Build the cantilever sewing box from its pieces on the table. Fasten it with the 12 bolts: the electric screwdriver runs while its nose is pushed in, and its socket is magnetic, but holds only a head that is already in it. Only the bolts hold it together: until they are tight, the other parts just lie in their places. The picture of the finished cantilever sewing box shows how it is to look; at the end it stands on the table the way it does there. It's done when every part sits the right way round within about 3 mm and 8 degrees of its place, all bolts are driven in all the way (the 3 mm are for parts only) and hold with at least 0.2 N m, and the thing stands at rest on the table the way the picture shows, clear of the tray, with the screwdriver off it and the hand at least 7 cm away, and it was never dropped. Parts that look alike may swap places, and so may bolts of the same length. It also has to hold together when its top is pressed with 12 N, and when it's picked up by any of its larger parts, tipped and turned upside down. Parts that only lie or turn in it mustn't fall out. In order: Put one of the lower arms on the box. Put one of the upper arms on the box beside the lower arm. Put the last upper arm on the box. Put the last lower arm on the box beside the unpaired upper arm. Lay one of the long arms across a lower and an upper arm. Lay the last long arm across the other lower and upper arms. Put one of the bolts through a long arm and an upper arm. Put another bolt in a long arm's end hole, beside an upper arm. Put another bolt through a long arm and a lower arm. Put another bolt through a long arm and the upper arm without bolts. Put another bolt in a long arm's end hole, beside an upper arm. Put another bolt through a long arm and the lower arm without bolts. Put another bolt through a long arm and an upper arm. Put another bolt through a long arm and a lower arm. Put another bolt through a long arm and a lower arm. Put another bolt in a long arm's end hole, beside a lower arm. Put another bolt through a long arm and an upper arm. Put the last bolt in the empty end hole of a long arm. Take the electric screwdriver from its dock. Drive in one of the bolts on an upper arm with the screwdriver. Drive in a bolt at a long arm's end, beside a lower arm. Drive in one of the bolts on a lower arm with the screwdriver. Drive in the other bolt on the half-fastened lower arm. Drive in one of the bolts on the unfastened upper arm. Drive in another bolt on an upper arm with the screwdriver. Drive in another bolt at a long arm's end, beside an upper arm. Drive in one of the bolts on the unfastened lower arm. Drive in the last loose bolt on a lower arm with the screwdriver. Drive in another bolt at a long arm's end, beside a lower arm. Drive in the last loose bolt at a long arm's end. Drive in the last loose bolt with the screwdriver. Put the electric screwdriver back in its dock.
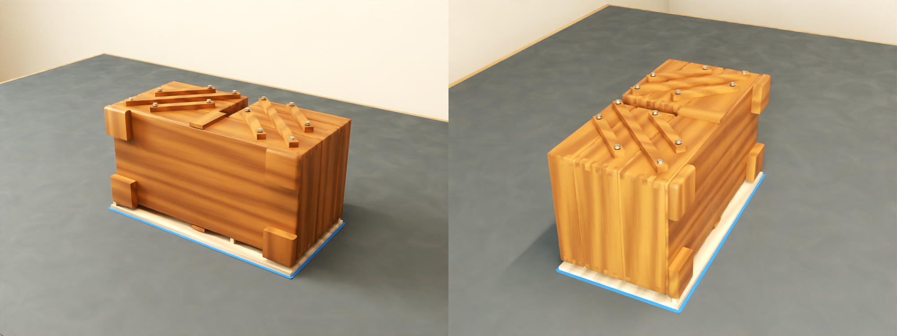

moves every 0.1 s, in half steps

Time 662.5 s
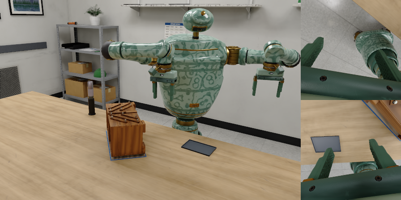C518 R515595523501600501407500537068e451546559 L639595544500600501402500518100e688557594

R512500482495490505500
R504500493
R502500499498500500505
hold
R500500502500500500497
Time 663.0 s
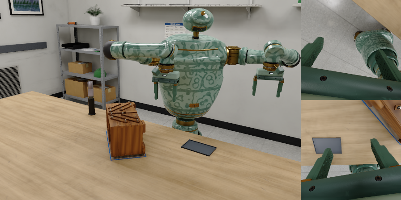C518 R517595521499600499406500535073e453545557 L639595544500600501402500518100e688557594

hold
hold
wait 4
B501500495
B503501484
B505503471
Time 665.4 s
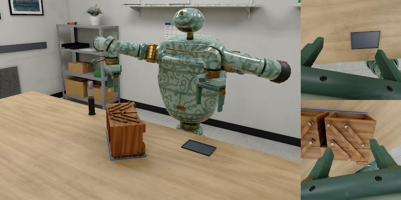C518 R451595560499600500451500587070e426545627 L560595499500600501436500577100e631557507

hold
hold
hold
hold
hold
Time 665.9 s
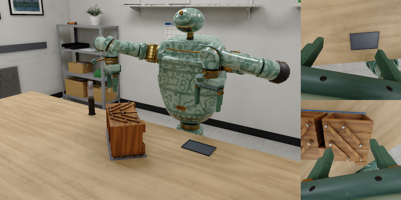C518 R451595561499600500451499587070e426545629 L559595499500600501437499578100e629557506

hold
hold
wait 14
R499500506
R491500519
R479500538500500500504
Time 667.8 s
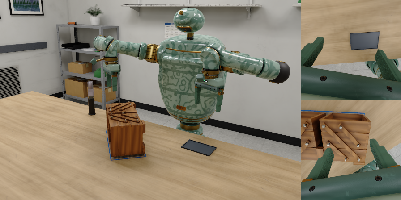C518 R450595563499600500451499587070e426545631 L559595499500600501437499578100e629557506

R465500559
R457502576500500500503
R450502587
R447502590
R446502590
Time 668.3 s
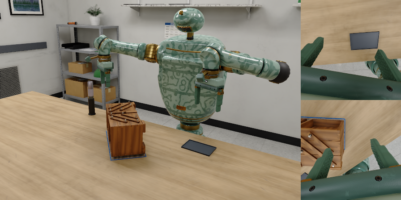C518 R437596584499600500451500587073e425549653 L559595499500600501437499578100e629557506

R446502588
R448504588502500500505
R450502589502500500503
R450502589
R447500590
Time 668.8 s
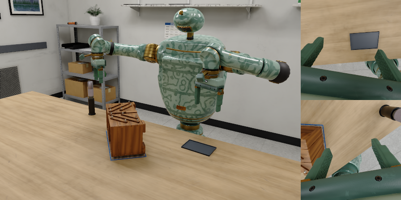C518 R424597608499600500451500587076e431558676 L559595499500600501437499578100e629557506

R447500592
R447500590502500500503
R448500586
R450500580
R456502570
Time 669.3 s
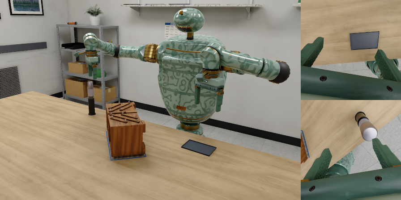C518 R410597630500600500451500587079e440565691 L559595499500600501437499578100e629557506

R466502556
R478500540e516492518
R486500523
R493500511
hold
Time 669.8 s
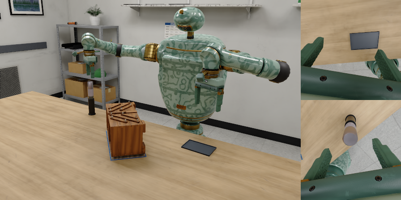C518 R406598638499600500451499587079e444564695 L559595499500600501437500578100e629557506

hold
R502498500
hold
hold
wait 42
R500500500500500500492
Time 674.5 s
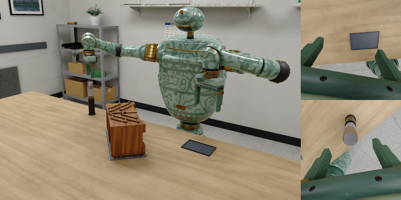C518 R406597638499600500451499587079e444564695 L559595499500600501437500578100e629557506

R500514500
R500532500500500500491
R500548500
R498560500500500502497
R499570498
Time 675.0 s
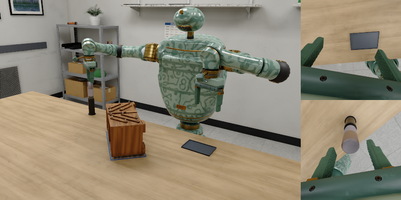C518 R405607637499600501451499587059e445566696 L559595499500600501437500578100e629557506

R500572500498500500493e507522504
R502566500
R502556500500500500496
R502540500
R501528502
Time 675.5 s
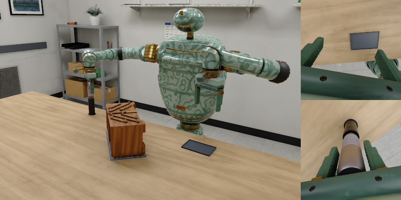C518 R405624637499600501451499587048e446569697 L559595499500600501437500578100e629557506

R500514500
R500504500
R500500500
hold
R500498500500500500460
R500498500500500500460
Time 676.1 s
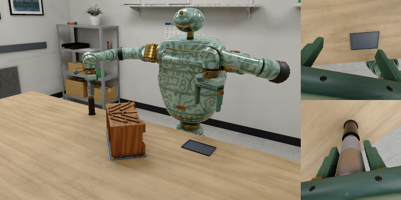C518 R405626637499600501451499587047e446569697 L559595499500600501437500578100e629557506

R502500500500500500460
R502500500498500500490
R502500500498500500490
R502500500500500500490
hold
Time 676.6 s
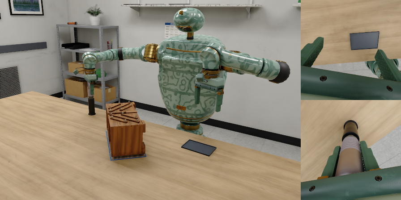C518 R405625637499600500451499587035e446570697 L559595499500600501437500578100e629557506

hold
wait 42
R502496500
R504478501e502504500
R504454501
R501428502
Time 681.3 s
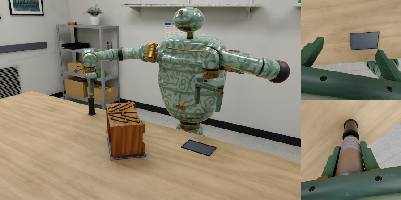C518 R406621637499600500451499587035e446570697 L559595499500600501437500578100e629557506

R501412502
R499404498
R499404494e483480486
R504404491500502500500
R512406484e483462484
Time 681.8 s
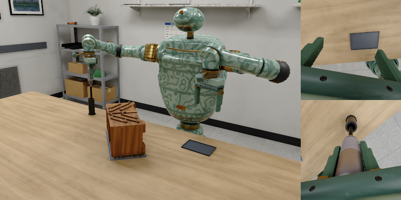C518 R406597637499600500452499588035e443564695 L559595499500600501437500578100e629557506

R527414472500504500500
R542424455500506500500e478460472
R554444437500506500500 Le499508496
R559460426500508500500e467488451
R562476420500510500500
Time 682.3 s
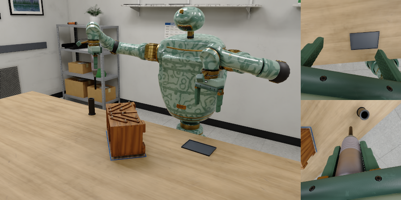C518 R417581624499600500456499590035e437557686 L559596499500600501437500578100e629557506

R567480419500510500500e464488438
R571488420498508500500
R572490414498508500500e464498419
R574488413500510500500
R576486415500510500500
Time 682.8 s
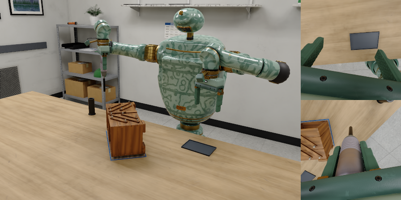C518 R435578602499600501464499593035e427555666 L559595499500600501437500578100e629558506

R573484417498510500500e480478405
R571486418499510498500e488472405
R569486420499510498500e494472404
R568490424498510500500
R560490432498508501500
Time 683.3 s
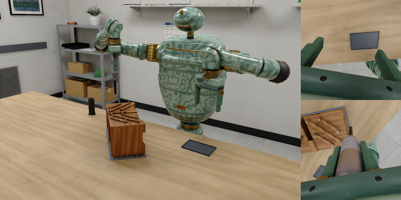C518 R454575580499600501473499596035e424549640 L559595499500600501437500578100e629557506

R548490446498506500500
R533494467498504500500
R519498480498504500500
R509498490
hold
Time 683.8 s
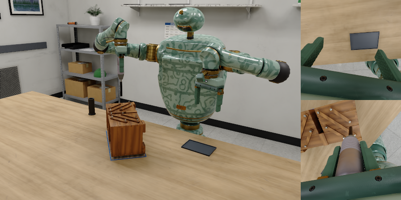C518 R462574571499600500477500597035e426548628 L559595499500600501437500578100e629557506

hold
hold
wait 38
R498506501
R492518500
R488526499
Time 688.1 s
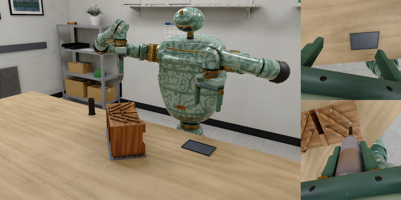C518 R461576571499600500477500597035e425549628 L559595499500600501437499578100e629557506

R486526499
R490518498
R498508500
R502502500
R502502500
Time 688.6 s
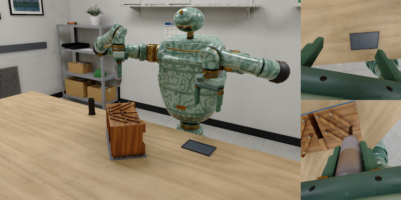C518 R459581571499600500477500597035e425552630 L559595499500600501437499578100e629557506

R500502502
R501502502
R501504502
R502504500
R500504500
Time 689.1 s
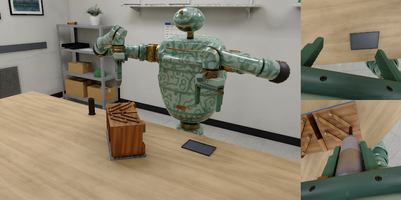C518 R459582571499600500477500597035e425553630 L559595499500600501437499578100e629557506

R500506502
R500506502
hold
hold
hold
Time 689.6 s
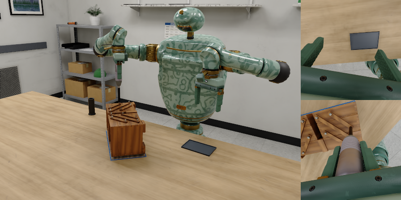C518 R459583571499600500477500597035e425553630 L559595499500600501437499578100e629557506

hold
hold
R500506500
hold
hold
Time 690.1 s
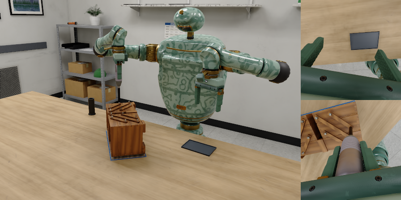C518 R459583571499600500477500597035e425554630 L559595499500600501437499578100e629557506

hold
R500506502
hold
hold
R500506500
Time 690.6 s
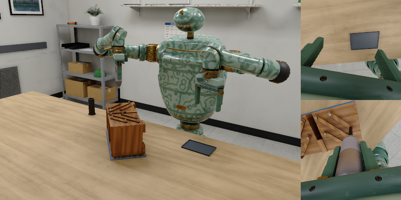C518 R459583571499600500477500597035e425554630 L559595499500600501437499578100e629557506

hold
R500506500
hold
R500506500
hold
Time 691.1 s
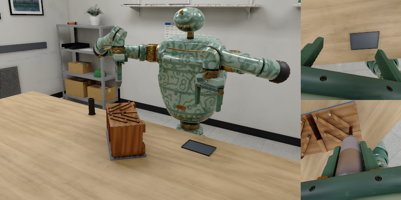C518 R459584571499600500477500597035e425554630 L559595499500600501437499578100e629557506

R500506500
hold
R500506502
hold
hold
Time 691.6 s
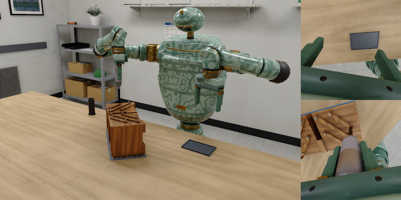C518 R459584571499600500477500597035e425554630 L559595499500600501437499578100e629557506

hold
hold
R500506500e500484508
hold
hold
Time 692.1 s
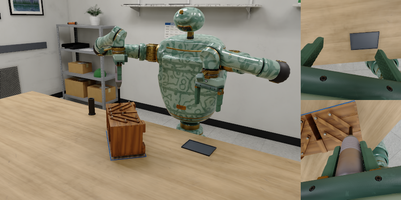C518 R459584571499600500477500597035e425552631 L559595499500600501437500578100e629557506

R500506500
R500506500
hold
hold
R500506502
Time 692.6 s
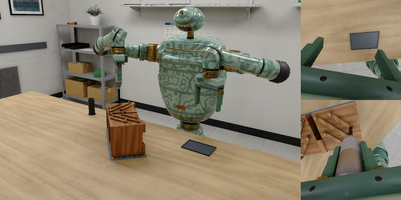C518 R459584571499600500477500597035e425552631 L559595499500600501437499578100e629557506

hold
R500506500
hold
R500506500
hold
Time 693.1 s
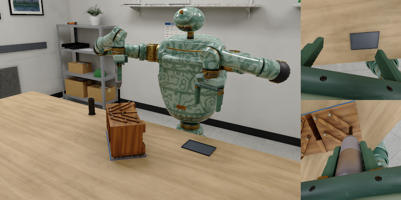C518 R459584571499600500477500597035e425552631 L559595499500600501437499578100e629557506

hold
hold
R500506500
hold
hold
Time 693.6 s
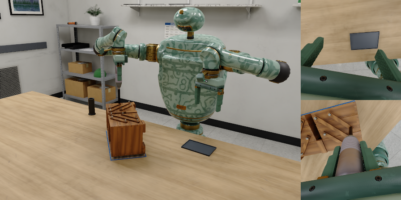C518 R459585571499600500477500597035e425552631 L559595499500600501437499578100e629557506

R500506502
hold
hold
R500506500
hold
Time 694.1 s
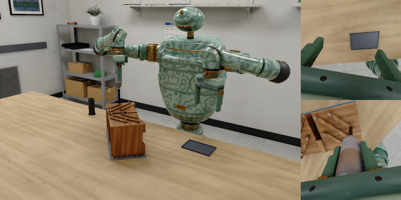C518 R459585571499600500476500597035e425552631 L559595499500600501437499578100e629557506

hold
R500508500
hold
hold
hold
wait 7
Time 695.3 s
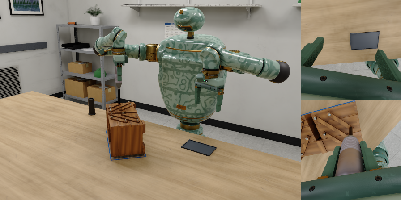C518 R459585571499600500477500597035e425552631 L559595499500600501437499578100e629557506

R502498500
R502486500
R509478504
R526474512
R543478519
